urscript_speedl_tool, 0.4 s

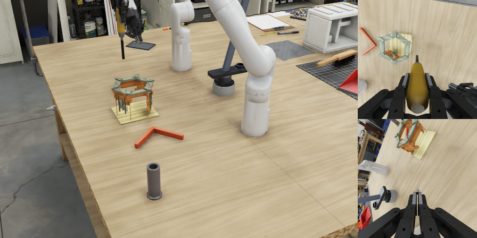R -188 633 1791, 31 64 -70, -69 66 30, 2. L -230 457 1548, 0 100 0, -53 0 85, 30. Camera 827, 0 51 86, 100 0 0

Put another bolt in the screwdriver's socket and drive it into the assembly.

speedl(in_tool([0.125, 0.020, 0.113, 0.22, 0.14, -1.00]), a=5) # right
rq_move(255) # right
speedl(in_tool([0.000, 0.000, 0.000, 0.00, 0.00, 0.00]), a=5) # left
rq_move(255) # left
